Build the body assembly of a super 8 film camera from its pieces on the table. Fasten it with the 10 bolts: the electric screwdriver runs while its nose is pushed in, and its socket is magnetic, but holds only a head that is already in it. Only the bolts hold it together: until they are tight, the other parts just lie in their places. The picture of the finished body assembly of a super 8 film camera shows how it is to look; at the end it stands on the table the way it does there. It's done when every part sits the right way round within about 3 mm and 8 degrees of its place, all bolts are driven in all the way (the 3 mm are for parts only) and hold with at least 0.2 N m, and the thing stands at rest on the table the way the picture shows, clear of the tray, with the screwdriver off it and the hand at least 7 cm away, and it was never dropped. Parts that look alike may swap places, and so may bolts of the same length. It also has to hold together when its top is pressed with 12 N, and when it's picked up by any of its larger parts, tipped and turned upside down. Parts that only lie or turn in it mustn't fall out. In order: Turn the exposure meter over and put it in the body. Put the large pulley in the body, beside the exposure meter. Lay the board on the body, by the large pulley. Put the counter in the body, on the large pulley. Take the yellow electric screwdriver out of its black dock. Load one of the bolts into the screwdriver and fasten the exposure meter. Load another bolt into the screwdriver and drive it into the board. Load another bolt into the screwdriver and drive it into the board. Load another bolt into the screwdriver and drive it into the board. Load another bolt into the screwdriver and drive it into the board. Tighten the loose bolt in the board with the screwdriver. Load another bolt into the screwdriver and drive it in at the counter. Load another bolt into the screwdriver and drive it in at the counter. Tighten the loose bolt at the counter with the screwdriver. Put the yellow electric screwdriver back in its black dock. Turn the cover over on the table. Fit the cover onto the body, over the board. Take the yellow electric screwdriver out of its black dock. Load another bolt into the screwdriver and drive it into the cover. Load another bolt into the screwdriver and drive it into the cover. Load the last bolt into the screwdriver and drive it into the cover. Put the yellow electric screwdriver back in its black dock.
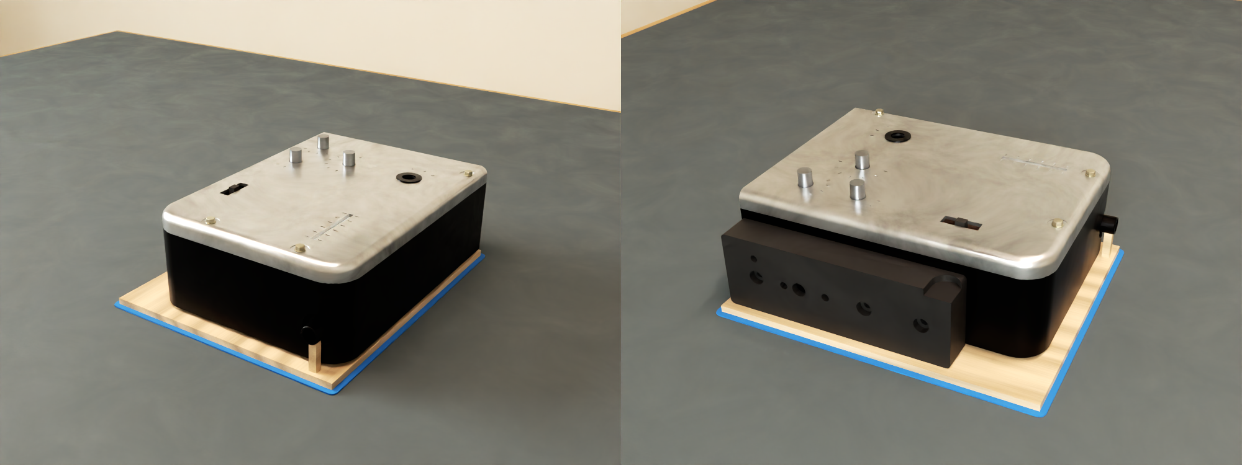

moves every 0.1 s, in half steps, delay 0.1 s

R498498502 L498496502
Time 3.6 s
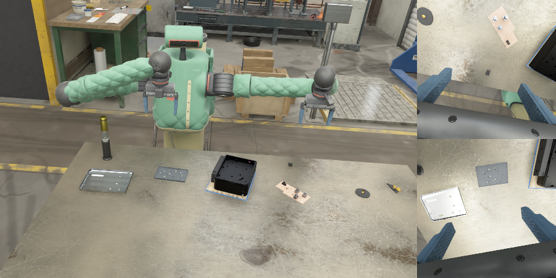C531 R459675589501600500600499494110e351674628 L626685601498600501400498505110e662684709

hold
hold
hold
L498496504
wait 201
R498498504
hold
Le498490496
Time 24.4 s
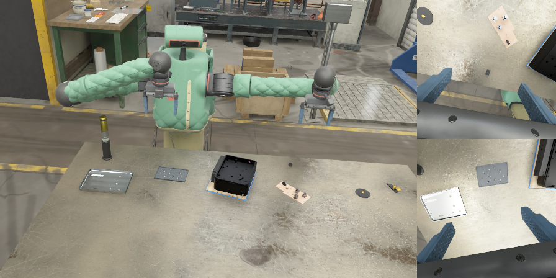C531 R459675589501600500600499494110e351674628 L626685601498600501400498505110e662684709

L498498502
Re503496494 Le500486498
hold
Re503492494 Le500480498
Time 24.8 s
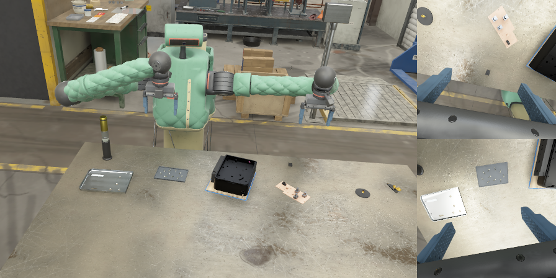C531 R459675589501600500600499494110e351673628 L626685601498600501400498505110e662683710

hold
Re503490494 Le500476500
Le502478502
Le502472502
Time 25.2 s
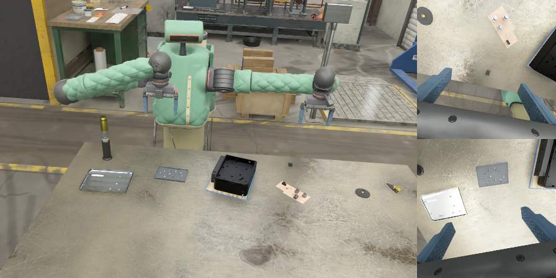C531 R459675589500600500600500494110e350671628 L626685601498600501400498505110e663680711

Le502476500
Le500474500
Re502492496 Le500472500
R498500502e500490496 Le500472500
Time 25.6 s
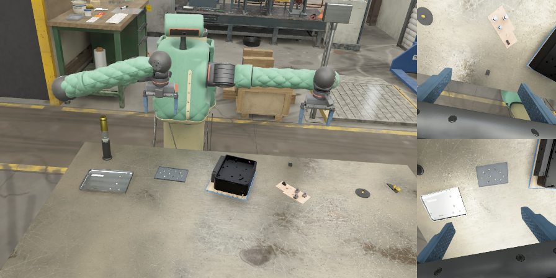C531 R459675589501600500600499494110e348668628 L626686601498600501400498506110e663674713

Re500484496 Le502466500
Re500486496 Le502466502
Re500488496 Le502464502
Re500486496 Le500462500
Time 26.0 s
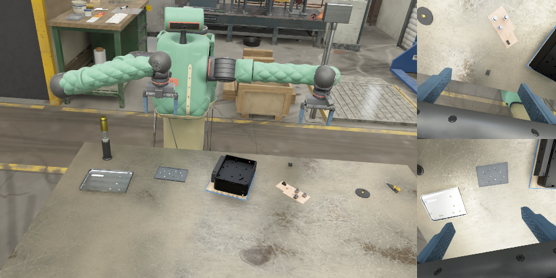C531 R459675589501600500600499494110e347664628 L626686601498600501400498505110e664669715

Re500484496 Le500462500
Re500484496 Le500462500
Re500484498 Le500460500
Re500484498 Le500458498
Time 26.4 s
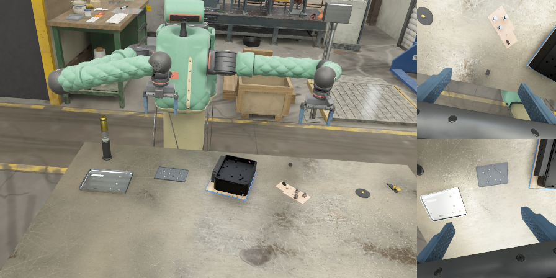C531 R459675589501600500600499494110e345660628 L626686601498600501400498505110e665661717

Re502484498 Le500458498
Re502482498 Le500456496
Re502482498 Le500456496
Re502482498 Le499454494
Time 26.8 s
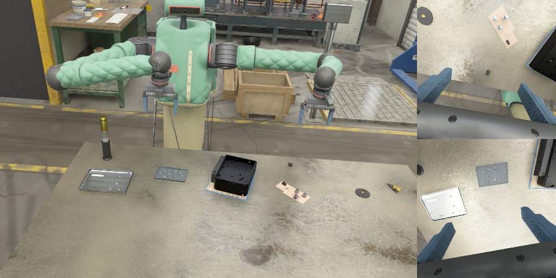C531 R459675589501600500600499494110e344655629 L626686601498600501400498505110e665653719

Re502482498 Le499454494
Re504482498 Le499454494
Re504482498 Le499454492
Re504482498 Le499454492
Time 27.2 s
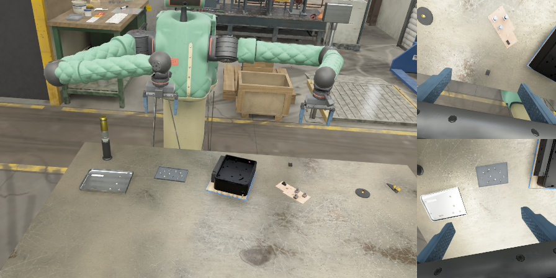C531 R459675589501600500600499494110e343650630 L626686601498600501400498505110e665644721

Re504482498 Le499456490
Re504482498 Le499456490
Re506484499 Le497456488
Re506484499 Le497456488
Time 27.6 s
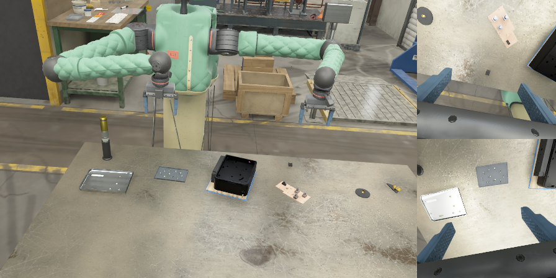C531 R459675589501600500600499494110e342646630 L626686601498600501400498505110e665636722

Re506484499 Le498458486
Le498460486
Le498462486
Le498464484
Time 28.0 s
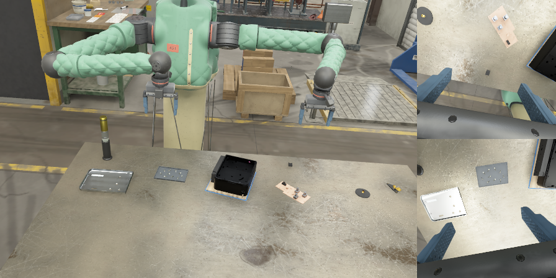C531 R459675589501600500600499494110e341641631 L626686601498600501400498505110e665628722

Le498464484
Le498466484
Le498468484
L498494502e498472482
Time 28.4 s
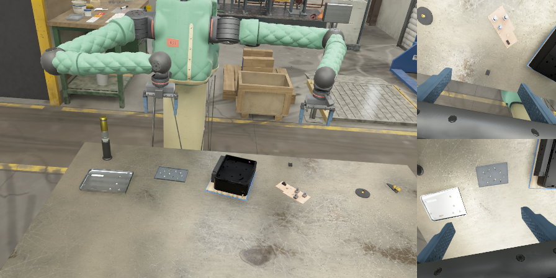C531 R459675589501600500600499494110e341638632 L626686601498600501400498505110e665622722

R498494502 Le498472482
hold
L498494504e498478484
hold
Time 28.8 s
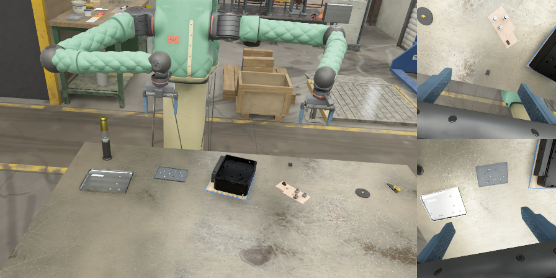C531 R459675589501600500600499494110e340636632 L626686601498600501400498505110e665618721

Le498478482
hold
hold
hold
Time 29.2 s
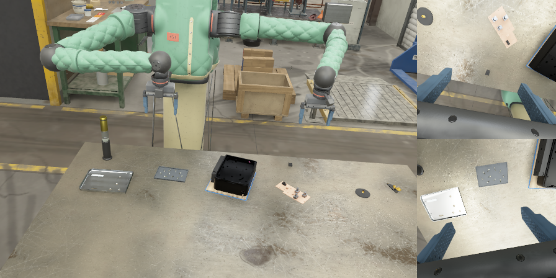C531 R459675589501600500600499494110e340634632 L626685601498600501400498505110e665615721

hold
hold
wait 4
B500506500
B500517500
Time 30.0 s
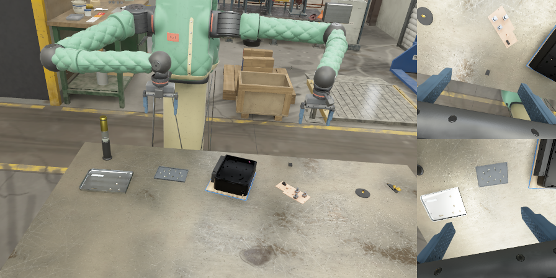C531 R459675589501600500600499494110e340634632 L626685601498600501400498505110e665615721

B500527500
B500535501
B500539501
B500537501
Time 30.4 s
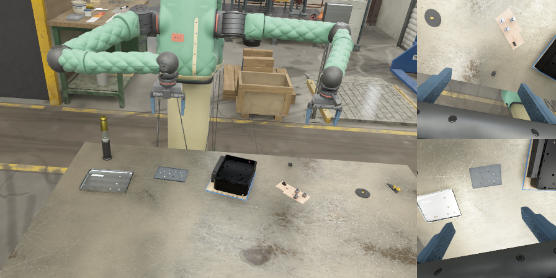C531 R469675589501600500600499494110e352634631 L636685601498600501400498505110e676615721

B500533501
B500524501
B500513500
hold
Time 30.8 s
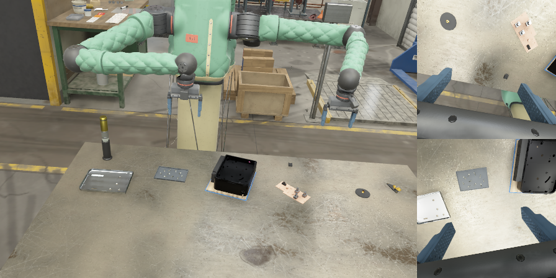C531 R485675588500600500600500495110e364634631 L651686601498600501400498505110e689615720

hold
hold
hold
hold
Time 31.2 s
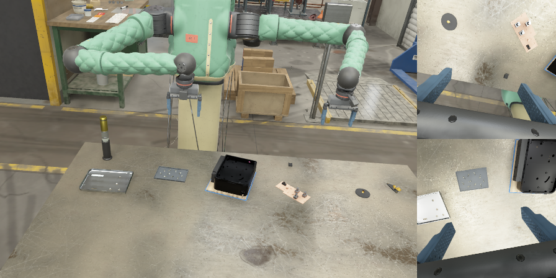C531 R483675588501600500600499494110e365634631 L650685601499600501400499505110e690615720

hold
hold
hold
hold
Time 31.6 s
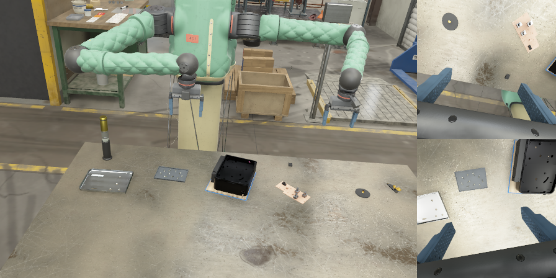C531 R485675588501600500600499495110e366634631 L652686601498600501400498505110e690615721

hold
E501504
E503523
E506551
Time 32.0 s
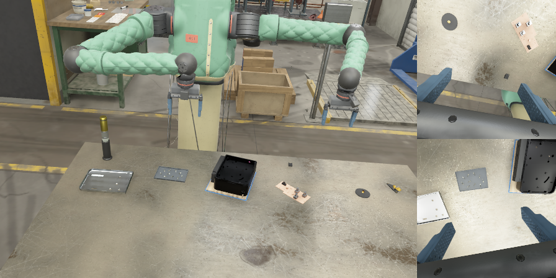C531 R484675588501600500600499495110e366634631 L651685600498600501400498505110e690615720

E509576
E510581
E508564
hold
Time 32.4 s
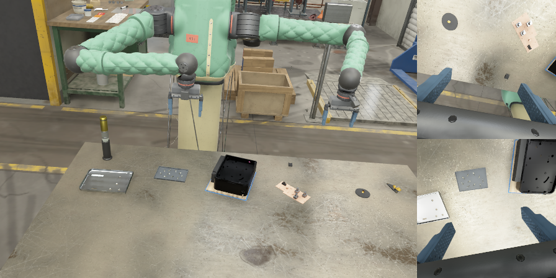C531 R485675588501600500600499495110e366634631 L651685601498600501400498505110e690615721

hold
hold
hold
hold
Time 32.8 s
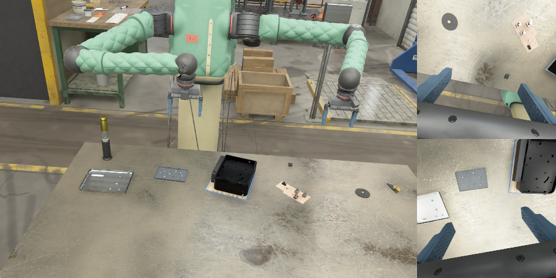C531 R485675588501600500600499495110e366634631 L651685600498600501400498505110e690615721

hold
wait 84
L495500505500498500491
L492508509500494500500
L485522516500488500483
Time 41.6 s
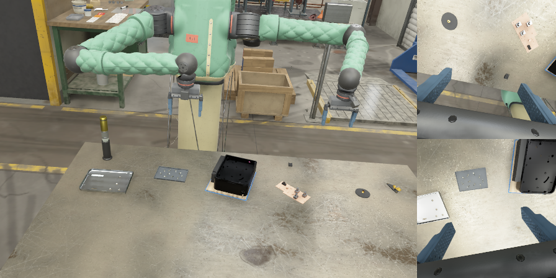C531 R485675588501600500600499495110e366634631 L651686601498600501400498504110e690615721

L475540526500480500500
L468554535500474500491
L463564538500470500500
L461570540498466500492
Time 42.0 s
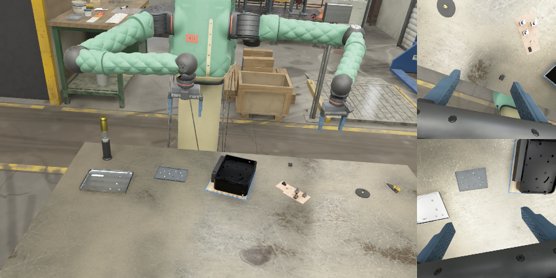C531 R485675588501600500600499495110e366634631 L646696606498600501401498488084e691616722

L460578544498464500500
L460574544500466500495
L462572544500466500500
L460572544500466500500
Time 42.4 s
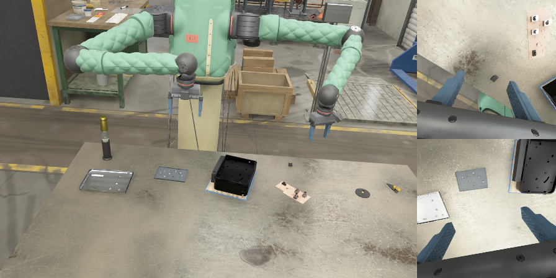C531 R485675588501600500600499495110e366634631 L637712615499600500407499464071e691618723

L456572545500468500500
L454572543500470500500
L454576543500468500500
L459572540500470500503
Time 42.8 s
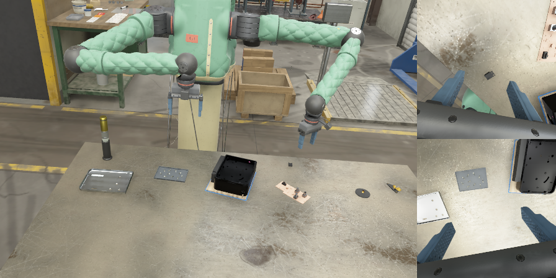C531 R485675588501600500600499495110e366634631 L628729624499600500418499442071e690619721

L468562535500474500500
L475548530498480500496
L480532523498486502500
L486514514500492502500
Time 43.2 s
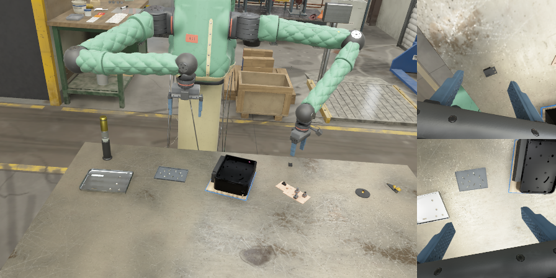C531 R485675588501600500600499495110e366634631 L622742631499600499430499429074e689621715

L493502507500496500500
hold
L500496502
hold
hold
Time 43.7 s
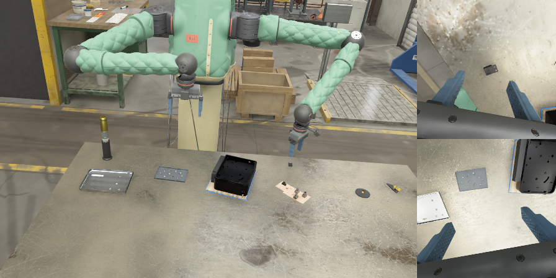C531 R485675588501600500600499495110e366634631 L621743632499600499432499427070e689621715

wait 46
L498498502500502500489
L498498502500508500500
L498500502500518500479
L496504501500532500500
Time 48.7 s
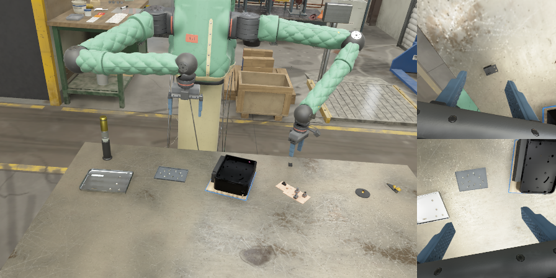C531 R485675588501600500600499495110e366634631 L621743632499600499429499430054e689621715

L494506501500546500493
L491506503500556500500e495512481
L491508503500562500500
L491510503500562500500
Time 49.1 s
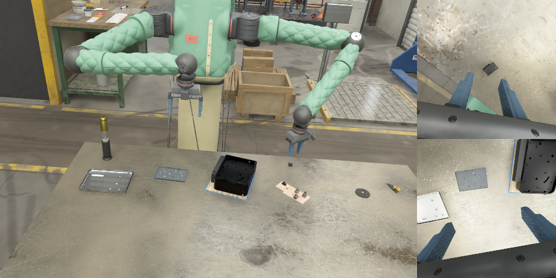C531 R485675588501600500600499495110e366634631 L620745631498600500409498459042e689622713

L492508501498562500500
L492508501500556500500
L492506501500546500503
L494504501500532500500
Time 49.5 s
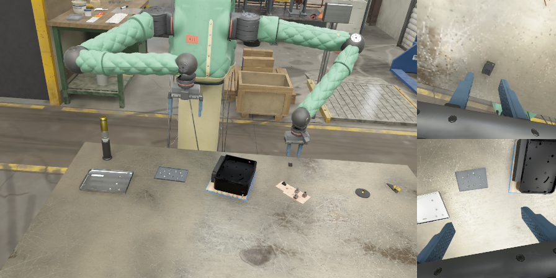C531 R485675588501600500600499495110e366635631 L619748631498600501400498501042e688623711

L498500502500520500500
L498498502500510500496
hold
hold
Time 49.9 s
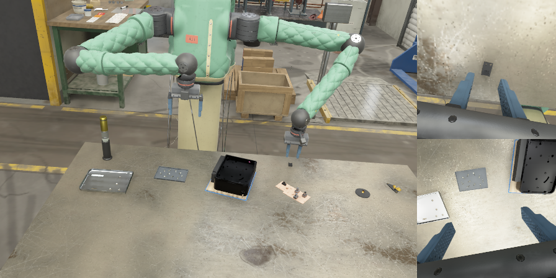C531 R485675588501600500600499495110e366635631 L619749631498600501401498514041e688624710

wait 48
L500496502498500500494
L498500502
L498508502500500498489
L498518502500498498500
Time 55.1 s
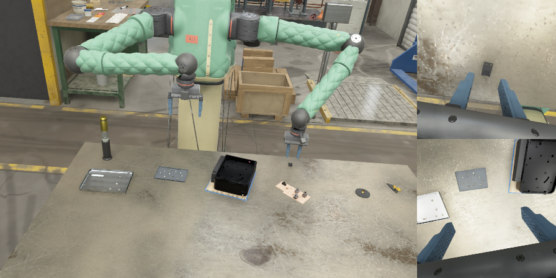C531 R485675588501600500600499495110e366635631 L619749631498600500401498514035e688624710

L500528500
L500532500
L498530502
L497526504
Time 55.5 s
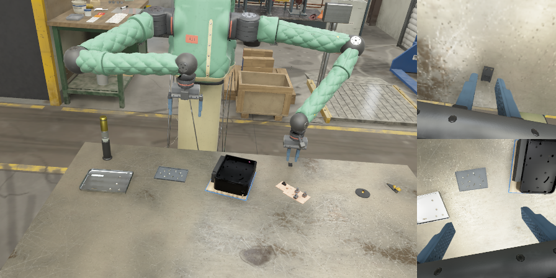C531 R485675588501600500600499495110e366635631 L619755630499600501401499513030e687625706

L499520504500500500503
L499512504
L497504504
L498500502
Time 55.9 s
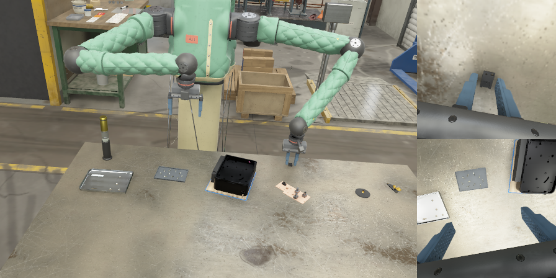C531 R485675588501600500600499495110e366635631 L619760631499600501401499513031e686627703

L498498502500500500496
L498496502500500500467
hold
hold
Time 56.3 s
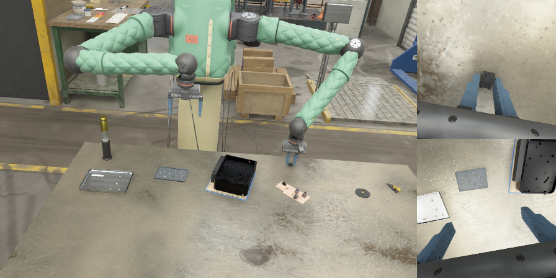C531 R485675588501600500600499495110e366635631 L618760631499600501401499513018e686627703

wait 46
R499498504500502500489
R503502505499506496500 L500490502
R509506506496514489478 L498482502
R519512507493528479500 L490468498501500504500
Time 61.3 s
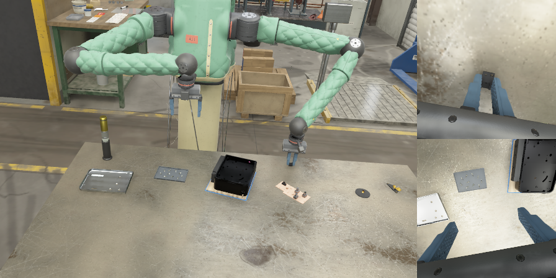C531 R485675588503600499600497491090e366635631 L619760631499600501401499513018e686627703

R529516509491538468490 L479458494505502509500e497488491
R539524511490548460500 L460448485509504518500
R545530512491556454489 L441444478512506526500
R549534512496558451500 L426444467516510535500
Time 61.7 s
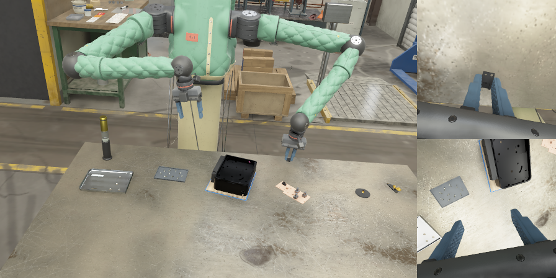C531 R493680590525596489589473463068e361643636 L612751628489599505402489515018e686624704

R549528508499556447489 L417442462519512542500
R547528510503554444500 L412442459521510546500e479502434
R544528513508550442489 L409442462520510548500
R543528519510548439500 L407436462518510550500
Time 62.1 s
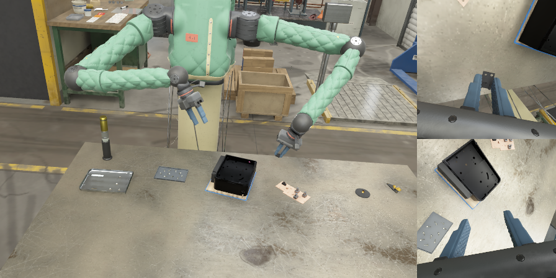C531 R503686591552582475552447433046e358662645 L595740620462590520411458518018e684624696

R543526519513546437500 L409434462518510550500
R539528521518540438500 L413436465516508549500e467520430
R537526518521536437497 L413438465516508549500
R538524516521530437500 L415444463516506549500
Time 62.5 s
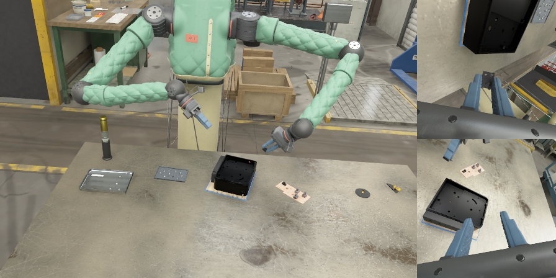C531 R511692595573558464503444417042e358687660 L576727612435568534433428516018e679627684

R540526517523528435500 L409446460516506551500
R540526515525524433500 L409448461514506551500e451550427
R542528517528518432500 L405448460514504551500
R532524513524514443500 L417454466513502545500
